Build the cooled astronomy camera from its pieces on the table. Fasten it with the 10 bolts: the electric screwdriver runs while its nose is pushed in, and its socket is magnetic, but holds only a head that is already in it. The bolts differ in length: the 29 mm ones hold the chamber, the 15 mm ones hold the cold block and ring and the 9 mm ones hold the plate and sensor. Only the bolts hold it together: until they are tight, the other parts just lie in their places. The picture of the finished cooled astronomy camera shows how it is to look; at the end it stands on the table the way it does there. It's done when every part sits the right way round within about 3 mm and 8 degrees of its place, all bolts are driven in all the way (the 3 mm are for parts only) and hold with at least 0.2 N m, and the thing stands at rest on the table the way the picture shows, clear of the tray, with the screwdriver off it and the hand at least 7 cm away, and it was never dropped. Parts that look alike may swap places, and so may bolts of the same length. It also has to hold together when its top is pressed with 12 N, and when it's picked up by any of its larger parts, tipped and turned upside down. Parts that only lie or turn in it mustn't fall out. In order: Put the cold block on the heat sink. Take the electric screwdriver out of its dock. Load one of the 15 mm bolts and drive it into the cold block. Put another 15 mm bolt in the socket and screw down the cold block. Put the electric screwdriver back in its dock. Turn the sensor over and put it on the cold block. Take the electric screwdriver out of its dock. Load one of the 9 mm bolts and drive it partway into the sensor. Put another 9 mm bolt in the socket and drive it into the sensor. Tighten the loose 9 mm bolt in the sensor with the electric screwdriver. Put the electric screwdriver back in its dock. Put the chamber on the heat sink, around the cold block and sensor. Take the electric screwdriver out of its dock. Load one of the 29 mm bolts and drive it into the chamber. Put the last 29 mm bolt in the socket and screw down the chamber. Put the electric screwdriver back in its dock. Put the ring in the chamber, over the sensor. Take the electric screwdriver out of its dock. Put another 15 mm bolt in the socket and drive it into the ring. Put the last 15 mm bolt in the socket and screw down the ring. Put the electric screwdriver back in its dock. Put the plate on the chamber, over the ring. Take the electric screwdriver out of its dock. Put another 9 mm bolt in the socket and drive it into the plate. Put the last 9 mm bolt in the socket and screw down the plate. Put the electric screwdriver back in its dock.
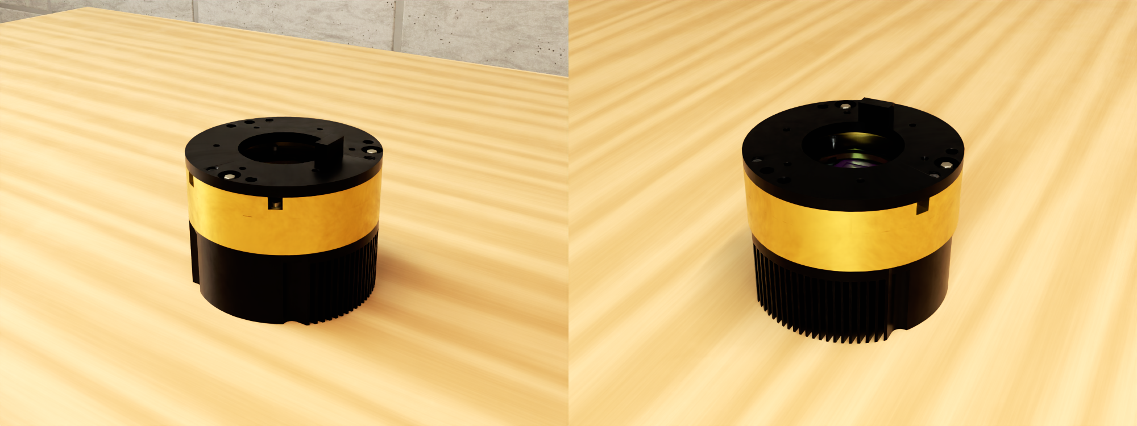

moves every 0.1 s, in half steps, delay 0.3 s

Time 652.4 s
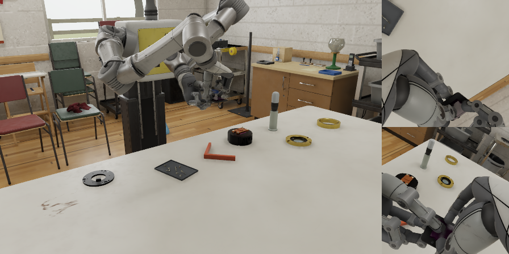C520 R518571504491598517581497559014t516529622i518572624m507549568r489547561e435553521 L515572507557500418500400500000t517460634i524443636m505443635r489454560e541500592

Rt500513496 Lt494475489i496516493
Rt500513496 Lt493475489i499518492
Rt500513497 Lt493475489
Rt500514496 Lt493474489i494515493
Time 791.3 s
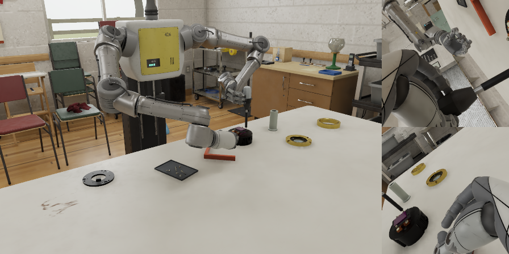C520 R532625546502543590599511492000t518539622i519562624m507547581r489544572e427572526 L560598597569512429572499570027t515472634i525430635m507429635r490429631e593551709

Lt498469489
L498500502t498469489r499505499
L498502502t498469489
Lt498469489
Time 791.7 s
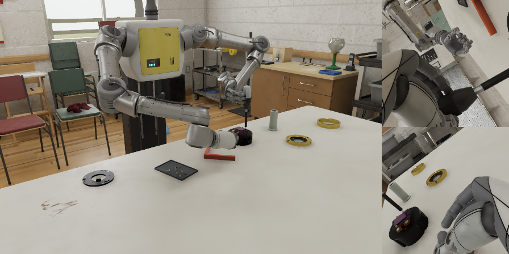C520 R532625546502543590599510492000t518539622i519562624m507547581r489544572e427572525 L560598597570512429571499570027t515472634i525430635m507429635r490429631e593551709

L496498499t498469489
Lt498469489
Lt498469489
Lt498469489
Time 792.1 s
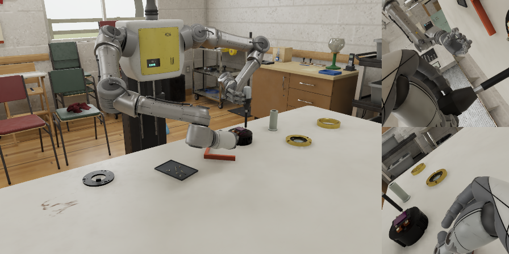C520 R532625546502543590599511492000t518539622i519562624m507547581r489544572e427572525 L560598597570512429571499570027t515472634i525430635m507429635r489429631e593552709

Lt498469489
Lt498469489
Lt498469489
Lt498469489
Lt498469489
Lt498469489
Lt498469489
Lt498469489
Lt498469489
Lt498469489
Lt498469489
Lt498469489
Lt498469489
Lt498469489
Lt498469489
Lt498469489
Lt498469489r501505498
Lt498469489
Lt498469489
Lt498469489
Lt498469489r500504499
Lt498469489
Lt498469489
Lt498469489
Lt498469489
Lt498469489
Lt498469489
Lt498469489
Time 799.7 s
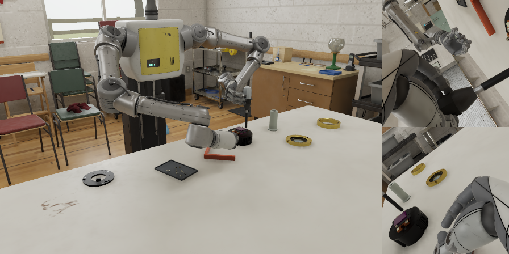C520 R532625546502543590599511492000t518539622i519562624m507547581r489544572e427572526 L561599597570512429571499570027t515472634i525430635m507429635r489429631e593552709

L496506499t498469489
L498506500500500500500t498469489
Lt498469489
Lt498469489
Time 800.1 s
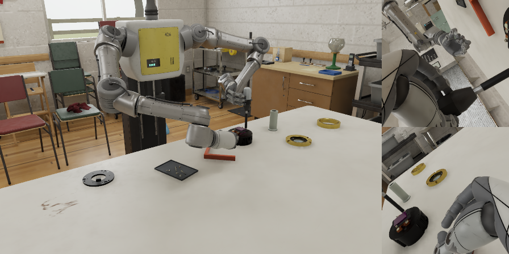C520 R532625546502543590599510492000t518539622i519562624m507547581r489544572e427572526 L560600597570512429572499570027t515472634i525430635m507429635r489429631e593553708

L498504500t498469489
L498504502t498469489
Lt498469489
Lt498469489
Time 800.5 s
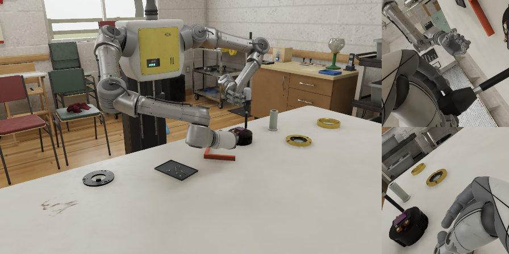C520 R532625546502543590599510492000t518539622i519562624m507547581r489544572e427572526 L560600596569511429572499570027t515472634i525430635m506429635r489429631e593554708

Lt498469489
Lt498469489
Lt498469489
L498504502t498469489
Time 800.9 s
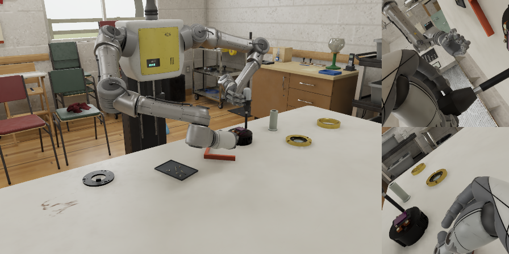C520 R532625546502543590599510492000t518539622i519562624m507547581r489544572e427572526 L560600597569511429572499570027t515472634i525430635m506429635r489429631e593554708

Lt498469489
Lt498469489
Lt498469489
Lt498469489
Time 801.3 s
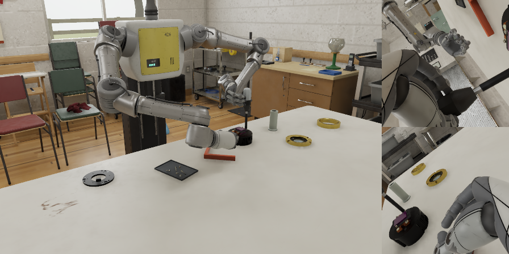C520 R532625546502543590599510492000t518539622i519562624m507547581r489544572e427572526 L560600597569511429572499570027t515472634i525430635m506429635r489429631e593554708

L498504500t498469489
Lt498469489
Lt498469489
Lt498469489
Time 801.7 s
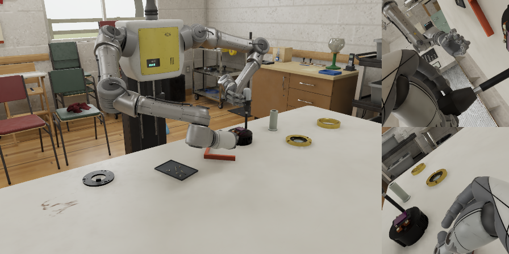C520 R532625546502543590599510492000t518539622i519562624m507547581r489544572e427572526 L560600597570511429572499570027t515472634i525430635m506429635r489429631e593554708

Lt498469489
Lt498469489
Lt497469489
Lt497469489
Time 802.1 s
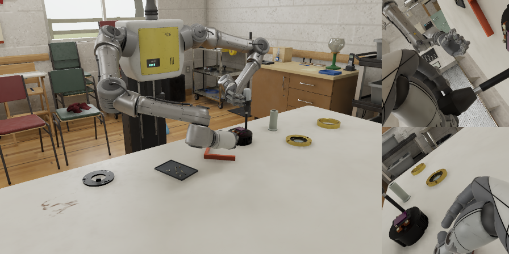C520 R532625546502543590599510492000t518539622i519562624m507547581r489544572e427572526 L560601596570511429572499570027t515472634i525430635m506429635r489429631e593554708

Lt497469489
Lt497469489
Lt497469489r501506498
Lt497469489
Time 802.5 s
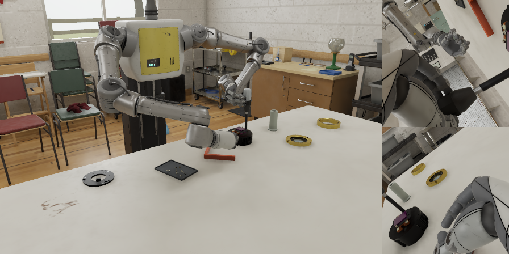C520 R532625546502543590599510492000t518539622i519562624m507547581r489544572e427572526 L560601596570511429572499570027t515472634i525430635m506429635r489429631e593554708

Lt497469489
L498504502t497469489r500505498
Lt497469489
Lt497469489
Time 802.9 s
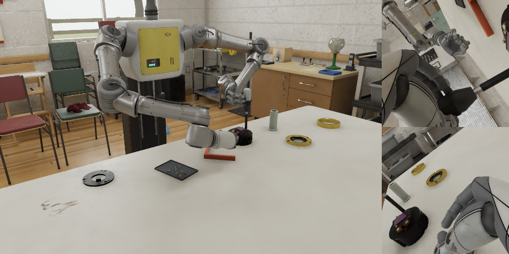C520 R532625546502543590599510492000t518539622i519562624m507547581r489544572e427572526 L560601596570511429572499570027t515472634i525430635m506429635r490429631e593554708

L498504502t497469489r500504499
L498506502t497469489
Lt497469489
Lt497469489
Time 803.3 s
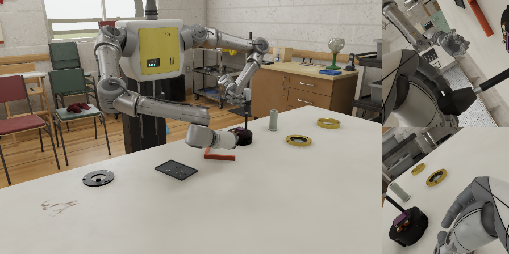C520 R532625546502543590599510492000t518539622i519562624m507547581r489544572e427572526 L560601597570511429572499570027t515472634i525430635m506429635r489429631e593554708

Lt497469489
Lt497469489
Lt497469489
Lt497469489
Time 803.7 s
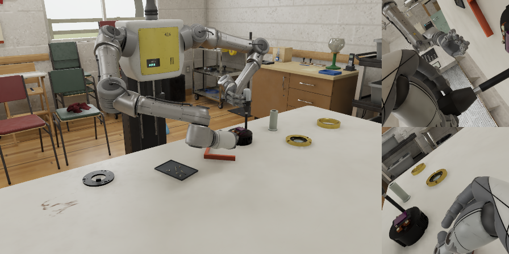C520 R532625546502543590599510492000t518539622i519562624m507547581r489544572e427572526 L560601597570511429571499570027t515472634i525430635m506429635r489429631e593554708

Lt497469489
Lt497469489e479536533
Lt497469489
L499504504t497469489
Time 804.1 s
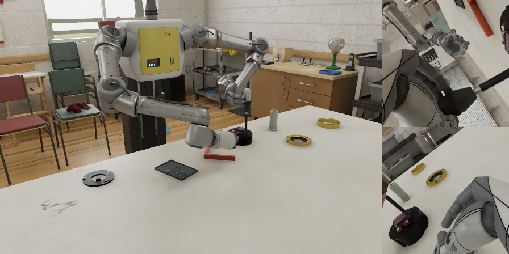C520 R532625546502543590599510492000t518539622i519562624m507547581r489544572e427572526 L560601597570511429571499570027t515472634i525430635m506429635r489429631e593554708

Lt497469489
L498506500t497469489
Lt497469489
L498504502t497469489
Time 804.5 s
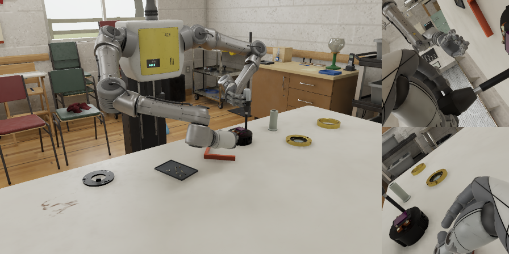C520 R532625546503543590599510492000t518539622i519562624m507547581r489544572e427572525 L560601597570511429572499570027t515472634i525430635m506429635r489429631e590558713

L498504502t496471490i498518494m500510495r500507498
Lt497471490i498517494r500506498
Lt497470489
Lt497469489i498516495m500509497
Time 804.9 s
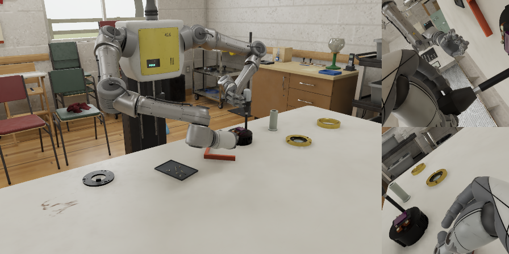C520 R532625546502543590599510492000t518539622i519562624m507547581r489544572e427572525 L560601597570511429571499570027t515472634i525429636m507428636r489428631e590559713

Lt497469489m500508497r500504499
L498504502t497469489
Lt497469489e478532527
Lt497469489
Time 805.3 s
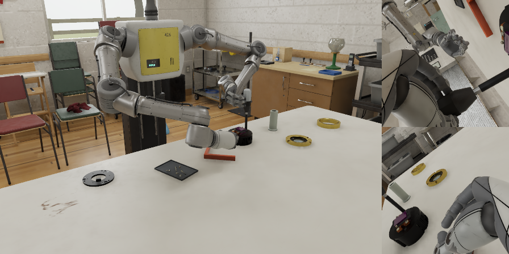C520 R532625546502543590599510492000t518539622i519562624m507547581r489544572e427572525 L560601596570511429572499570027t515473634i524430635m507429635r489429631e590559713

Lt497469489
L498500502t497469489
L498498500t497469489
L498492500t497469489
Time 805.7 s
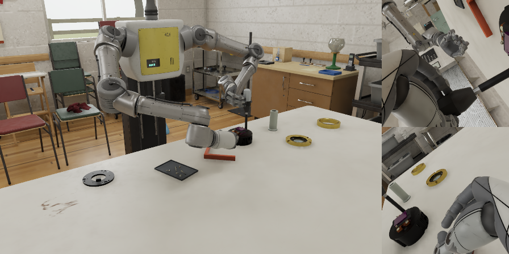C520 R532625546503543590599510492000t518539622i519562624m507547581r489544572e427572525 L560601597570511429572499570027t515473634i524430635m507429635r489429631e587562716

L498484502t497469489
L495480503t497469489
L496476501t497469489
L498480500t497469489
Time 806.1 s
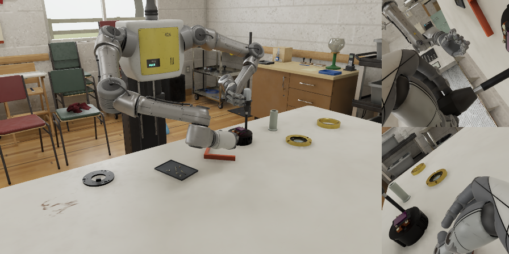C520 R532625546502543590599511492000t518539622i519562624m507547581r489544572e427572526 L560600597569512429572499570027t515472634i525429635m507429635r489429631e588561717

L498484500t497469489
L498492500t497469489
Lt497469489
Lt496469489
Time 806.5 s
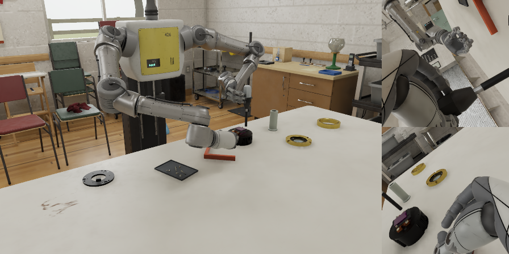C520 R532625546502543590599510492000t518539622i519562624m507547581r489544572e427572525 L560596597569512429572499570027t515472634i525429635m507429635r489429631e588559717

Lt496469489
Lt496469489
Lt496469489
Lt496469489
Lt496469489
Lt496469489
Lt496469489
Lt496469489
Lt496469489
Lt496469489
Lt496469489
Lt496469489
Lt496469489
Lt496469489i499516495
Lt496469489
Lt496469489
Lt496469489
Lt496469489
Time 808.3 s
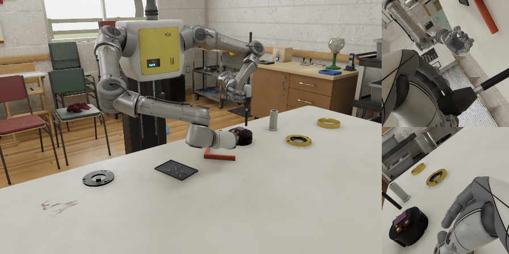C520 R532625546502543590599511492000t518539622i519562624m507547581r489544572e427572525 L560596596569512429572499570027t515472634i525429635m507429635r489429631e588559717

Lt496469489
Lt497469489
Lt497469489
Lt497469489
Lt497469489
Lt497469489
R492498501 L488494500t497469489
R484498500 L472490500t497469489
R474498498 L456488499t497469489
R468498499 L446490498t497469489e496542475
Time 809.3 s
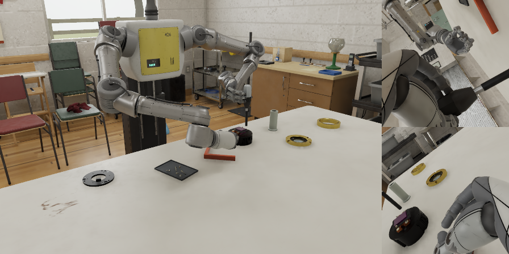C520 R532625546502543590599511492000t518539622i519562624m507547581r489544572e426572525 L560596596569512429572499570027t515472634i526430635m507429635r489429631e588559717

R470500499 L450496496t497469489
R474500500 L460506496t497469489
R484498500 L476512498t497469489
R492498501 L488512500t497469489
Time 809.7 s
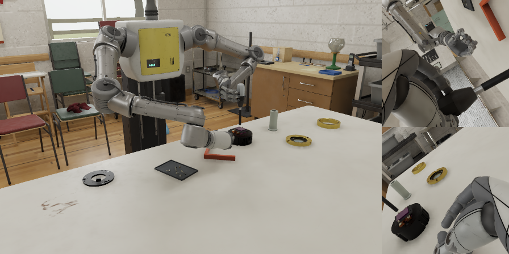C520 R526625546503543590599510492000t518539622i519562624m507547581r489544572e421572524 L550595596570512429571499570027t515472634i526430635m507429635r489429631e587567713

L496508501t497469489
Lt497469489
Lt497469489
Lt497469489
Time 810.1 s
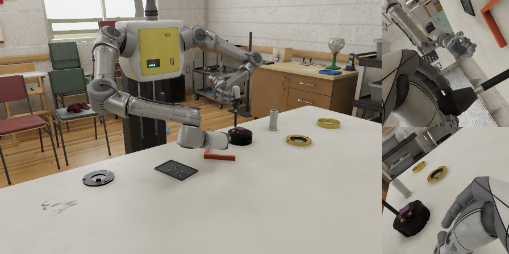C520 R524625546503543590599510492000t518539622i519562624m507547581r489544572e419572524 L547598595570512429571499570027t515472634i526430635m507429635r489429631e585572712

Lt497469489
Lt497469489
Lt497469489
Lt497469489
Lt497469489
Lt497469489
Lt497469489
Lt497469489
Lt497469489
Lt498469489
Lt498469489
Lt498469489
Lt498469489
Lt498469489
Lt498469489
Lt498469489
Lt498469489
Lt498469489
Lt498469489
Lt498469489
Lt498469489
Lt498469489
Lt498469489
Lt498469489
Lt498469489
Lt498469489
Lt498469489
Lt498469489
Lt498469489
Lt498469489
Lt498469489
L496500501t498469489
L495502503502498500500t498469489
L495502503t498469489
L496500501t499469489
Lt499469489
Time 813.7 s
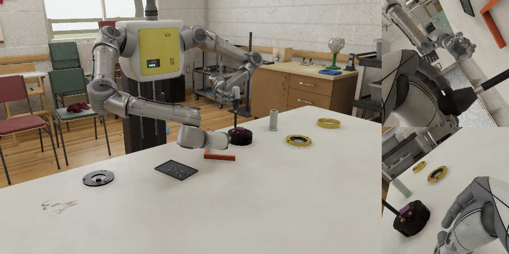C520 R524625546502543590599510492000t518539622i519562624m507547581r489544572e419572524 L547598595570512429571499570027t515472634i526430635m507429635r489429631e585573712

Lt499469489
Lt499469489
Lt499469489
Lt499469489
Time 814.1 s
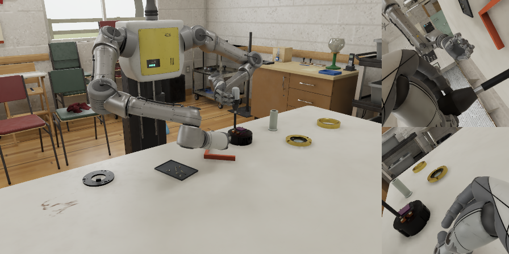C520 R524625546502543590599510492000t518539622i519562624m507547581r489544572e419572524 L547599596570513430571498570027t515472634i526430635m507429635r489429631e585573712

Lt499469489
Lt499469489
Lt499469489
Lt499469489
Lt499469489
Lt499469489
Lt499469489
Lt499469489
Lt499469489
Lt499469489i497517494
Lt499469489
Lt499469489
Lt499469489
Lt499469489
Lt499469489
Lt499469489
Lt499469489
Lt499469489
Lt499469489
Lt499469489
Lt499469489
Lt499469489
Lt499469489
Lt499469489
Lt499469489m499508497
Lt499469489
Lt499469489
Lt499469489
Lt499469489
L496498501t499469489
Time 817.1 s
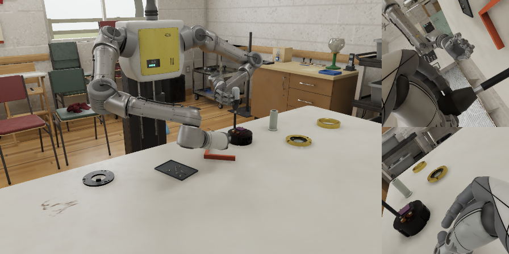C520 R524625546502543590599510492000t518539622i519562624m507547581r489544572e419572524 L547599596570513430571498570027t515472634i524429635m507429635r489429631e585573712

L496500501500502502500t499469489
Lt499469489
L498502502t499469489
L498502502t499469489
L498502502t499469489
Lt499469489
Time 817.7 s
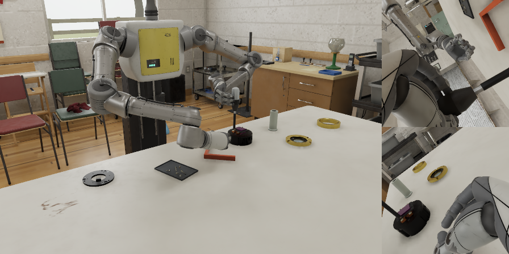C520 R524625546502543590599510492000t518539622i519562624m507547581r489544572e419572524 L547599596569513429572499570027t515472634i524429635m507429635r489429631e585573712

Lt499469489
Lt499469489
Lt499469489
Lt499469489
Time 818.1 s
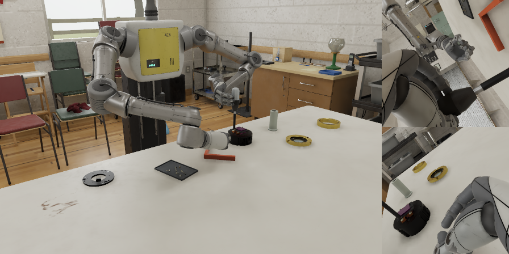C520 R524625546502543590599510492000t518539622i519562624m507547581r489544572e419572524 L547600596569513429572499570027t515472634i524429635m507429635r489429631e585573712

Lt499469489
Lt499469489
Lt499469489
Lt499469489
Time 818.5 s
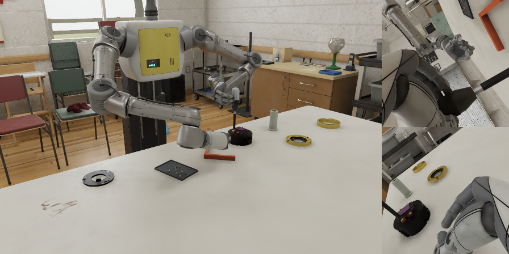C520 R524625546502543590599510492000t518539622i519562624m507547581r489544572e419572524 L547600596569513429572499570027t515472634i524429635m507429635r489429631e585573712

Lt499469489
Lt498469489
Lt498469489
Lt498469489
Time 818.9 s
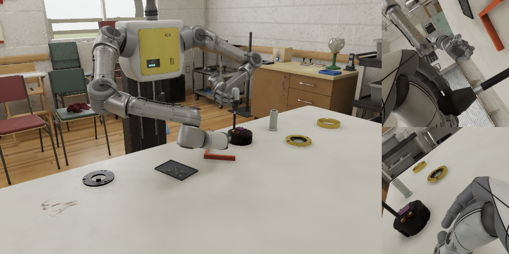C520 R524625546502543590599510492000t518539622i519562624m507547581r489544572e419572524 L547600596569513429572499570027t515472634i524429635m507429635r489429631e585573712

Lt498469489
Lt498469489
Lt498469489
Lt498469489
